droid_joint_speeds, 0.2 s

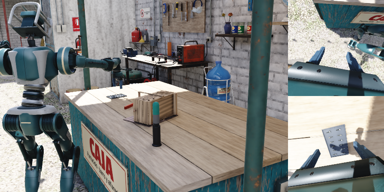R joints 74 42 -70 47 -105 88 54, 586 -424 87, 0 1 -100, -77 -64 0, 108. L joints 108 81 -91 113 -69 88 -36, 391 324 273, 11 -32 -94, -94 -34 0, 69. Torso joints 357. Base. Camera -1814 -914 599, 96 11 -24, 10 -99 -3

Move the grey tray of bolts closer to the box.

[0.00, 0.00, 0.00, 0.00, 0.00, 0.00, 0.00, 0.02, 0.00, 0.00, 0.00, 0.00, 0.00, 0.00, 0.00, 0.37, 0.000, 0.000, 0.000, 0.00]
